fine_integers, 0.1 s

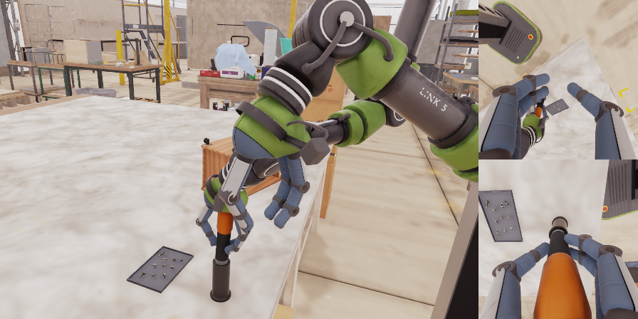R 489 35 141, 4 -4 -100, -97 23 -5, 20, tips 0 -20 144, 12 17 145, -12 17 145. L 409 260 342, 2 -2 -100, 82 58 0, 26, tips 0 22 145, 12 -21 146, -12 -21 147. Base. Camera 407 650 565, 8 -93 -35, -99 -10 4
48859,3479,14090,-19488,24560,-899,1997,0,-1980,14364,1151,1721,14457,-1151,1733,14467,40897,26016,34198,14355,27662,-136,2611,0,2209,14547,1151,-2114,14635,-1152,-2110,14655,0,0,0

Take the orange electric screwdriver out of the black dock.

48705,3440,13673,-19515,24595,-837,499,0,-141,13650,1152,663,14124,-1151,603,14123,40922,26032,34205,14357,27664,-134,2639,0,2184,14541,1152,-2040,14663,-1151,-2120,14650,6,-7,0
